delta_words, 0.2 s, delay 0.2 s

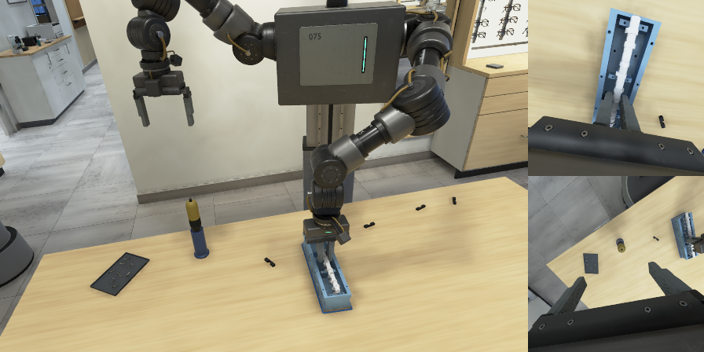R -267 303 823, 0 100 0, 99 0 -13, 110. L 123 673 693, 0 100 0, -99 0 -11, 15. Base. Camera 744, -3 51 86, 100 7 0

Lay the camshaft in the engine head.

R right 0 L down 7 away 1 tipnear 1 cw 1 close 14
